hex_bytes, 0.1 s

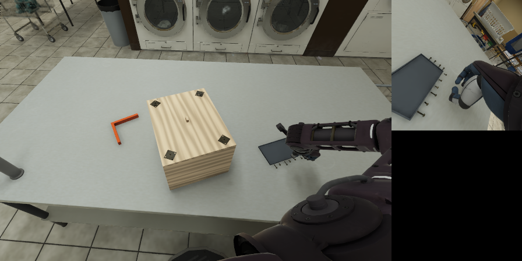R 386 609 360, 0 100 0, 96 0 30, 2, tips 15 29 90, 15 50 92, 6 37 62, -8 34 55, -18 33 50. Base. Head -26 51. Camera 688, 0 78 62, 100 0 0

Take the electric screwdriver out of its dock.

7FB7FA6ED800800800FB1800800800800800800800800800800800800800800800800800800800800
